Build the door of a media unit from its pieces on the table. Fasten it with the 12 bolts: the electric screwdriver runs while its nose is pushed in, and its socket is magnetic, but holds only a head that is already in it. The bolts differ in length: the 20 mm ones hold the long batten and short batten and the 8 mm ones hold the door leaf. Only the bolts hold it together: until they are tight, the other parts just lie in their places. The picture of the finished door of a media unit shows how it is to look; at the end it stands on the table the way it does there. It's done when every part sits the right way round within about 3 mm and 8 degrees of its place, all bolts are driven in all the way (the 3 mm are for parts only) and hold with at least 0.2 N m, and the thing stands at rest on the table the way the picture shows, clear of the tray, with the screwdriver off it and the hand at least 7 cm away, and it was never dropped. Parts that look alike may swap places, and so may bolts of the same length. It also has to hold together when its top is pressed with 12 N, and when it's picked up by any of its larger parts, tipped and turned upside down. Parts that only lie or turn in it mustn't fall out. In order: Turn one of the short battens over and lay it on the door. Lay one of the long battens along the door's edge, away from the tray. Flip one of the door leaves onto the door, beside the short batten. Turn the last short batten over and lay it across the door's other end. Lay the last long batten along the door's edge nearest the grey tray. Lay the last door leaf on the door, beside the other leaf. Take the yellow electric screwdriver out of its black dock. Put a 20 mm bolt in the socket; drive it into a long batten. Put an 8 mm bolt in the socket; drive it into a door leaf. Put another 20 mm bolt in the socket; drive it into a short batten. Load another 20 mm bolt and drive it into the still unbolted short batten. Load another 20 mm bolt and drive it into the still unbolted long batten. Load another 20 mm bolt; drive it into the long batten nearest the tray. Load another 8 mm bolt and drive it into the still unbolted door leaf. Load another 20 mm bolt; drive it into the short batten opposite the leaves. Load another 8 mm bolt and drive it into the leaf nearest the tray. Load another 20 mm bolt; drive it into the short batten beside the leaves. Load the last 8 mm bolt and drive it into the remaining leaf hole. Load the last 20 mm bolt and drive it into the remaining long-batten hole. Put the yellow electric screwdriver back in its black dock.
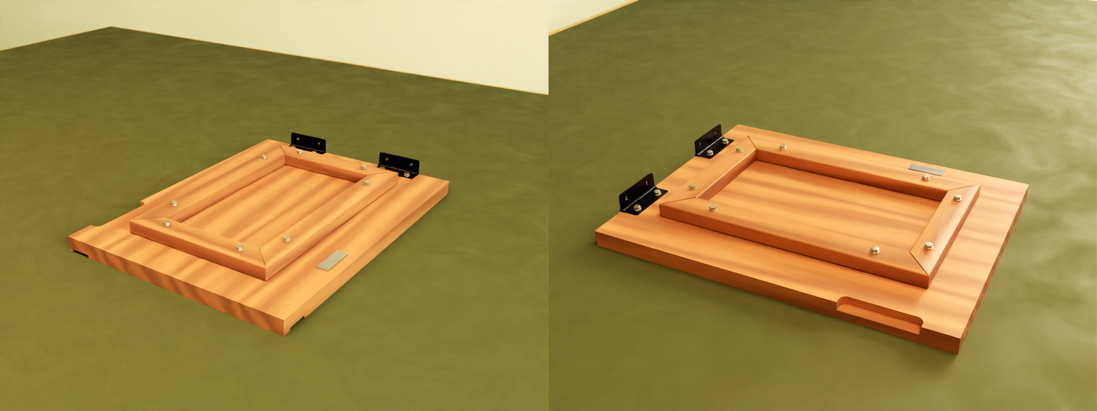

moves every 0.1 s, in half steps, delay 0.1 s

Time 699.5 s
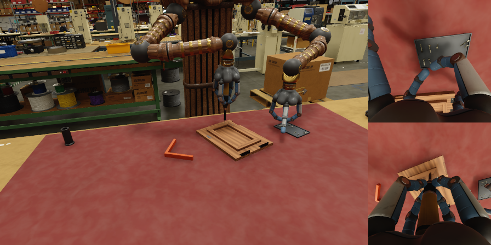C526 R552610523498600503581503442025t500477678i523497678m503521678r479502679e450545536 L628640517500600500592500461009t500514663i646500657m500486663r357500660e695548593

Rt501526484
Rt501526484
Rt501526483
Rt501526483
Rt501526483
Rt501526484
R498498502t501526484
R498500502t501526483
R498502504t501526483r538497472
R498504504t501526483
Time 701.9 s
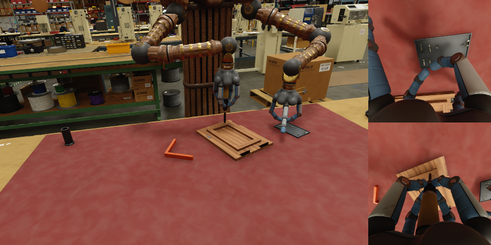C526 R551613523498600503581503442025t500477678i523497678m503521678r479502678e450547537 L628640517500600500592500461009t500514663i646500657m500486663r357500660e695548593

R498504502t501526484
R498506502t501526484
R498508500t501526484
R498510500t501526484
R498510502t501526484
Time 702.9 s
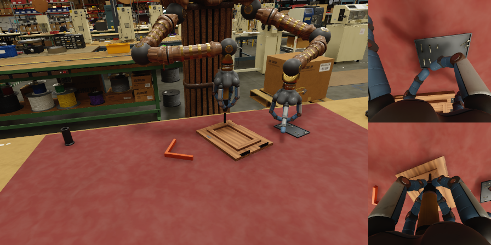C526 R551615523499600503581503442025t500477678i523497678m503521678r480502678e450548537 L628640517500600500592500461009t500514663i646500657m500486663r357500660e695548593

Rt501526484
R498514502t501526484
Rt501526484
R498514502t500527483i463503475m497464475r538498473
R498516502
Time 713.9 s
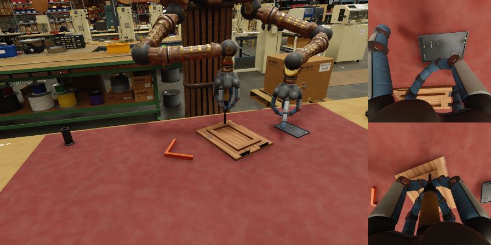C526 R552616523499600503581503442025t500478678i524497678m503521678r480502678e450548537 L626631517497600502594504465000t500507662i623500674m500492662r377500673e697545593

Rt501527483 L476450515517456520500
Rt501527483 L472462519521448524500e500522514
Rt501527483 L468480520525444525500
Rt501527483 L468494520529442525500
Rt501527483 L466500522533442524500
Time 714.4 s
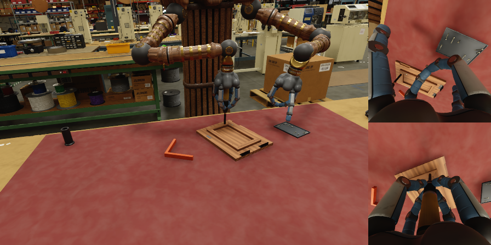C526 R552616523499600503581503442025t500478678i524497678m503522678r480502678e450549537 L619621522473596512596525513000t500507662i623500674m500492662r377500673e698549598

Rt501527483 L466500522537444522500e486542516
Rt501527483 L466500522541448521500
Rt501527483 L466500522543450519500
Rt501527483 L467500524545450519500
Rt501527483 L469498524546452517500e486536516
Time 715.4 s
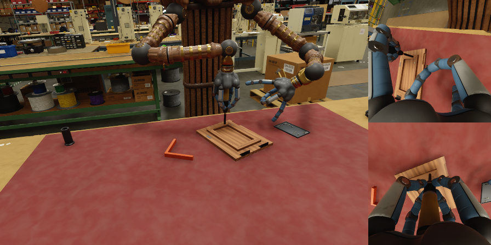C526 R552616523499600503581503442025t500478678i524497678m503521678r480502678e450548538 L600618534425558532534492594000t500507662i623500674m500493662r377500673e691571609

Rt501527483 L489496507517490506500
Rt501527483 L494496503508496503500
Rt501527483
Rt501527483
Rt501527483
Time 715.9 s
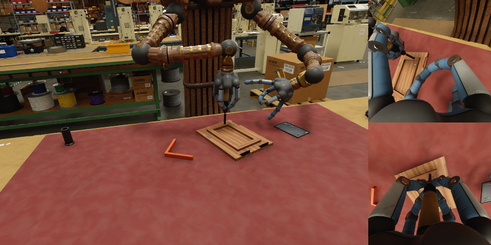C526 R552616523499600503581503442025t500478678i524498678m503522678r480502678e450548538 L598617535422554533529485594000t500507662i623500674m500493662r377500673e690572610

Rt501527483
Rt501526483i463506474m493464475r536494475
Rt501521488i470506481m493471482r529494482
Rt501515492i477506487m493479488r521493488
Rt501511494i483506491m493485492r515493492
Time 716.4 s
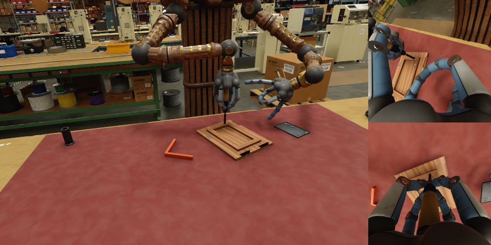C526 R552616523499600503581503442025t500477678i524498678m503522678r480502678e450548538 L598617535422554533530485594000t500507662i623500674m500493662r377500673e690572610

Rt501509496i487506494m493489495r511494495
Rt501507497i490505496m495491496r509495496
Rt501506498i492504497m496493497r508496497
Rt501505498i493504497m497494497r507497497
Rt501505498i494503497m497495498r506497497
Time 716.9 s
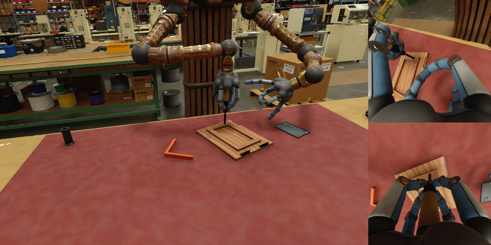C526 R552616523499600503581503442027t500476679i524499679m501523678r478501679e450548538 L598617535422554533530485594000t500507662i623500674m500493662r377500673e690572610

Rt501504498i495502498m497496498r505498498
hold
Rt500507497i491502496m498492496r509498496
Rt500515492i479502489m498480489r522499488
Rt500524486i467501479m499468479r534499478
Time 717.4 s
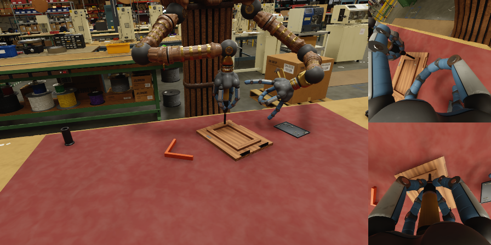C526 R552616523499600503581503442027t500476679i524499679m501523678r478501679e450548538 L598617535422554533530485594000t500507662i623500674m500493662r377500673e690572610

Rt500528482i462501473m499463474r539499472
Ri462501474r538499473
hold
Rt500527483
hold
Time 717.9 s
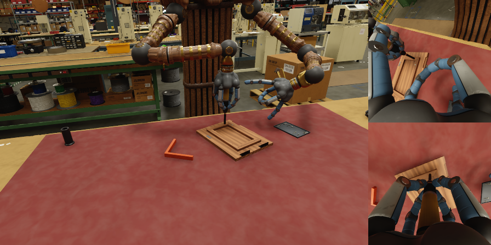C526 R552616523499600503581503442025t500478678i523499678m502522677r479502678e450548538 L598617535422554533530485594000t500507662i623500674m500493662r377500673e690572610

Ri462500474r538499473
Rm499463475
hold
Rr538500473
hold
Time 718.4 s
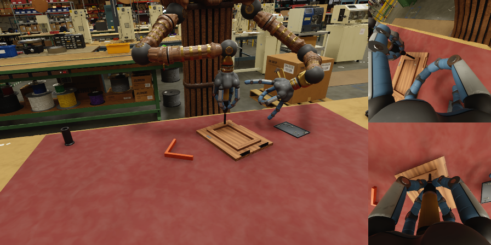C526 R552616523499600503581503442025t500478678i524498678m502522677r479502678e450548538 L598617535422554533530485594000t500507662i623500674m500493662r377500673e690572610

hold
R490506503497500494500
R478498503496500486500i462500474m499464475
R468494504497500476500
R462498505496500470500
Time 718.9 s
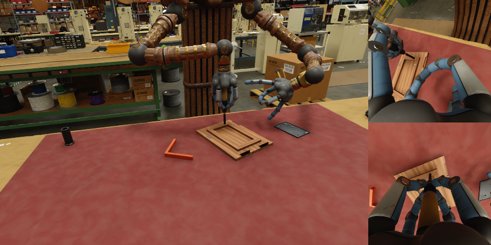C526 R550616523506600502581496442025t500478678i524498678m503522678r480502678e445550540 L598617535422554533530485594000t500507662i623500674m500493662r377500673e690572610

R460504505496500468500i462500474
R462506505496500468500
R464508504497500472500m499463474e431536583
R470508506497500474500
R478502505498502482500
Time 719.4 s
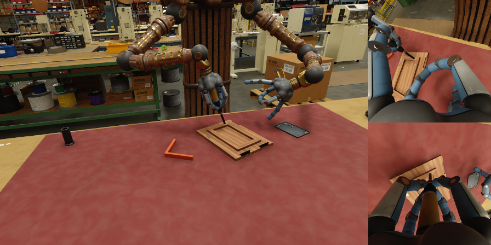C526 R541617524534594499577472442025t500478678i524498678m503522678r480503678e423560562 L598617535422554533529485594000t500507662i623500674m500493662r377500673e690572610

R486496504499502490500
R500484502r537500473
R512474501
R514476500
R508486503
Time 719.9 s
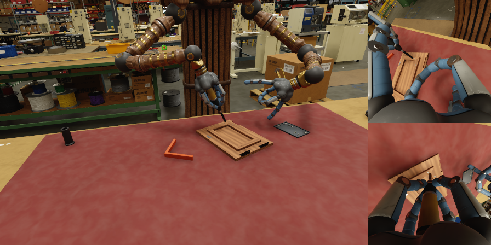C526 R541614524540591498574466442025t500478678i524498678m503522678r480503678e418563569 L598617535422554533530485594000t500507662i623500674m500493662r377500673e690572610

Ri462499473
hold
hold
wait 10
Rm500463474
hold
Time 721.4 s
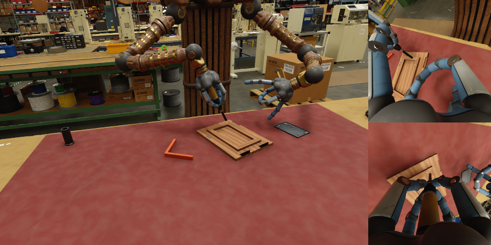C526 R541613524540591498574466442025t500478678i524498678m503522678r480503678e419562568 L598617535422554533530485594000t500507662i623500674m500493662r377500673e690572610

hold
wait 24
R500494502 L500500502502502500500
R498486502 L500500502506508499500
R499474508501502494500 L498498500510518499500
R500462518503506488500e485504522 L498498498518526498500
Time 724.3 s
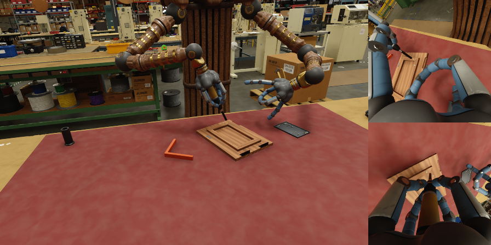C526 R541612524540591498574466442025t500478678i524498678m503522678r480503678e419562568 L598617535423553536532483593000t500507662i623500674m500493662r377500673e689572608

R502448530504510479500 L496500497522532497500
R501436542506516469500 L496498497522536497500
R508434549510518463500 L496498498520532498500e445468408
R522442548510518463500 L496498500516524498500e457468429
R541456539508514469500 L498498500510514499500
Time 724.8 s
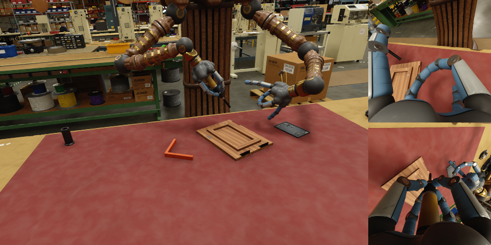C526 R543598532560580497558454432025t500478678i524497678m503522678r480503678e413569583 L598617535438545565556467576000t500507662i623500674m500493662r377500673e678564585

R560472527507508477500e528540515 L500500502504506500500
R570484512504504485500 L502500502
R575494501
R568498498
R554498497
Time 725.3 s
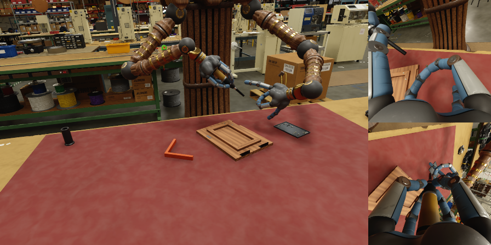C526 R559591537573568496543449426025t500478678i524497678m503522678r480503678e421580585 L598617535443542571560463571000t500507662i623500674m500493662r377500673e674562580

R538498499m499464475
R524496501
R512496501
R504496502
hold
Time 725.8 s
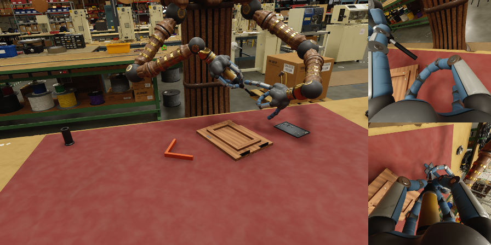C526 R569591537573568496543449426025t500478678i524497678m503522678r480503678e429581578 L598617535443542570560463571000t500507662i623500674m500493662r377500673e675562580

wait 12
Rr537499474
hold
hold
hold
hold
hold
hold
hold
hold
hold
hold
hold
Lm499502499
L496494502i501500499r499500499
L492490503498498500500i502500499r498500499
L486486504496496498500i504500498r497500498
L480482504496494498500i504500498r496500498
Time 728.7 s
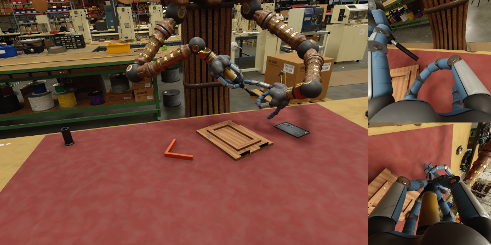C526 R569591537573568496543449426025t500478678i524497678m503522678r480503678e429582578 L597616535442543569560464572000t500507662i624500673m499492662r375500673e676562581

L480480504496496500500i503500498r496500498
L482484504498496500500i503500498m500501499e504494498
L488486501t500499499r498500499
L494490501i502500499
Ri462500473 L496496502i502500499r499500499
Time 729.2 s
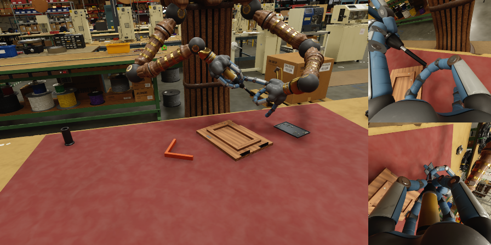C526 R569591537573568496543449426025t500478678i524497678m503522678r480503678e429582578 L593612535440545567557465574000t500507662i629500670m499492662r371500670e677561582

L497500504r499500499
L496500502
L496500502r499500499
L496500502
L496498502m501501499
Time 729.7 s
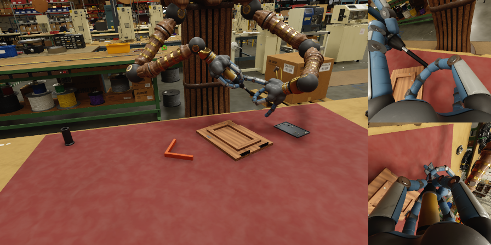C526 R569591537573568495543448426025t500478678i524497678m503522678r480503678e429582578 L592612535440544567557465574000t500508662i631500669m499492662r370500669e677561582

Lr499500500
L498496504
L498496504502504500500
L496496500506510499500i501500499
L496498500508512499500e467486464
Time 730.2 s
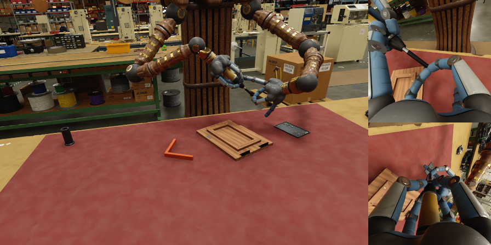C526 R569591537573568496543449426025t500478678i524497678m503522678r480503678e429582578 L591612535441544568558465574000t500508662i631500669m500492662r368500669e677561581

L496498500508514499500e467480462
L498498502500502500500e496478480
L498496504490486501500
L503496508484476502500e554500546
L503496506482472502500
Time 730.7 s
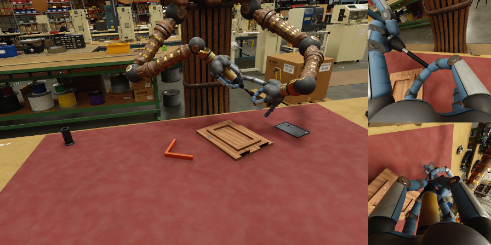C526 R569591536573568496543449426025t500478678i524497678m503522677r480503678e428581578 L591612535443543570560464571000t500508662i632500668m500492662r368500669e676557578

L500496504
L498498502500500500500
L496500498506510499500
L496500498510514499500
L496498500508510499500
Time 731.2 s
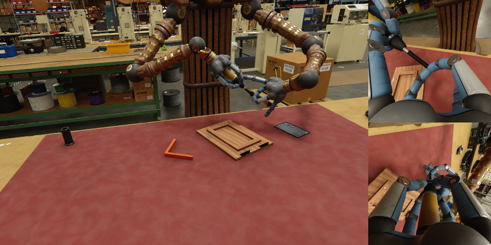C526 R569591537573568495543449426025t500478678i524497678m503522677r480503678e429581577 L591612535437547562553468578000t500508662i632500668m500492662r368500669e682558583

hold
L498496504500502500500
L500498504
hold
hold
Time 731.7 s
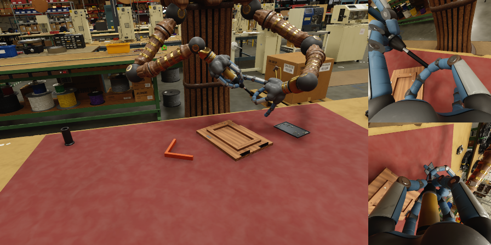C526 R569591537573568495543449426025t500478678i524497678m503522677r480503678e429581577 L591612535440545566557466575000t500508662i632500668m500492662r368500669e679557580

L498498502
Lm501501500r499500499
Li501500499
L500500502i502500499r498500498
L504502502r498500498
L510508503i502500499r497500498
L516512502i502500499
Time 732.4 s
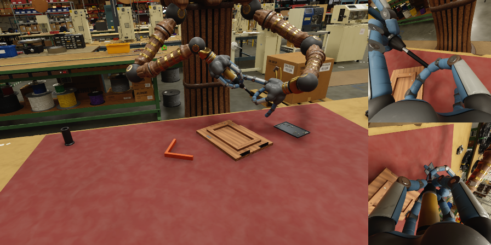C526 R569591537573568496543449426025t500478678i524497678m503522678r480503678e429582577 L592612535440545566557466575000t500508662i634500667m500492662r367500667e679557580

L522516501
L524518501
L520516500t500499500i501500499r499500500
L514514500e493498493
Lm499501499
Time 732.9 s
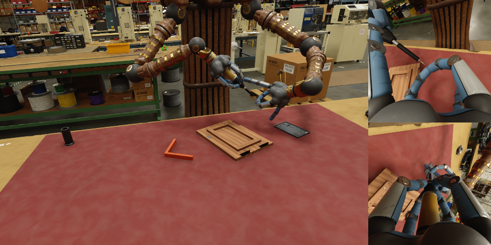C526 R569591537573568496543449426025t500478678i524497678m503522678r480503678e429582578 L597617535440544566557466575000t500507662i636500666m501492662r363500665e679559582

Lr497500497
Ri461501473r537498473 Lm500502499
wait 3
Lr494500495
L500498502
hold
hold
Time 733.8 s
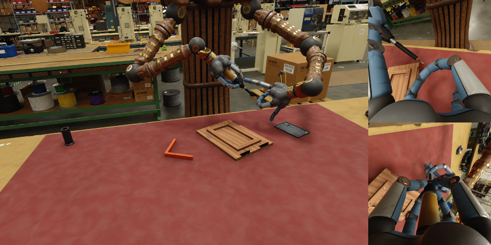C526 R569591537573568496543449426025t500478678i524497678m503522678r480503678e429582578 L598617535440545566557466575000t500507662i637500665m500493662r364500666e679558582

hold
hold
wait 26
Rm498464475
hold
hold
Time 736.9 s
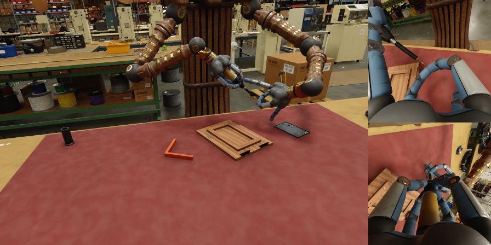C526 R569591537573568496543449426025t500478678i524497678m503522678r480503678e429582578 L598617535440545566557466575000t500507662i637500665m500493662r364500666e679558582

hold
hold
Rm499464475
hold
hold
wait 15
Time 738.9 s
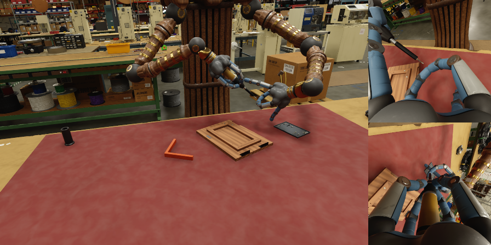C526 R569591537573568496543449426025t500478678i524497678m503522678r480503678e429582578 L598617535440545566557466575000t500507662i637500665m500493662r364500666e679558582

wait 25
Ri461501472
hold
hold
hold
hold
hold
hold
hold
hold
hold
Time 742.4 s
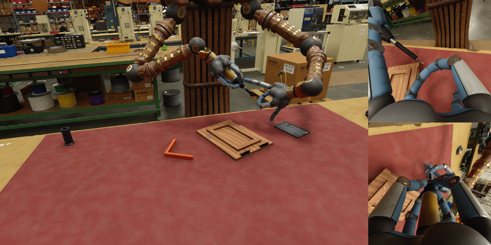C526 R569591537573568496543449426025t500478678i524497678m503522678r480503678e429582578 L598617535440545566557466575000t500507662i637500665m500493662r364500666e679558582

hold
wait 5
R496498502 L500498502r497500497
R488498503 L506498501t500501500i503500498m500499499r494500495
R476496505 L512496501t500503500i507500495m500497500r492500493
R460496505t501526483 L522494499498500500500t500507501i508500493m500493501
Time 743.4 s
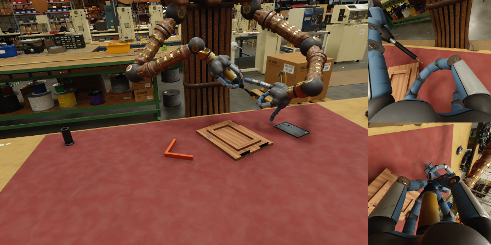C526 R568591537573568496543449426025t500478678i524497678m503522678r480503678e428582579 L598617535440545566557466575000t500507662i637500665m500493662r365500667e679558582

R450498502500500502500t501526483e465484524 L532492496494504501500i506500495r492500493
R449500492501498506500 L541496489484510502500i504500496
R459502477499496512500 L542504481470514504500t500501500r493500494
R481506456498496520500 L541512473459522507500r494500494e509478495
R505508441497494529500r537497473 L540518467449530508500i504500496r495500496
